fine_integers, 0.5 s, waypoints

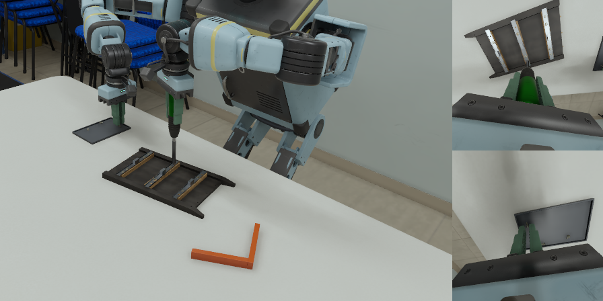R 398 -262 786, 0 0 -100, 100 3 0, 9. L 455 29 925, 0 0 -100, -33 -94 0, 31. Base. Camera 1242 784 1461, -70 -51 -50, -63 77 8
39849,-26209,78578,-21895,-22524,56,877,45538,2927,92523,-30927,5295,23,3089,0,0,0

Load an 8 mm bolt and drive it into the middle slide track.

39881,-24539,80232,-21856,-22568,83,939,45520,2931,92442,-30939,5298,41,0,2,9,1
